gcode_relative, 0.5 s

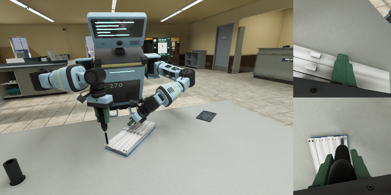R 534 -142 165, 1 1 -100, -59 -81 -2, 34. L 390 -4 44, -45 -55 -70, -77 64 -1, 0. Base. Camera 1173 -84 474, -92 23 -32, 25 97 -4

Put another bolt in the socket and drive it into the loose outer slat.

T1 G91 G1 X0.6 Y2.8 Z-0.1 A0.0 B0.0 C0.0 S0.2
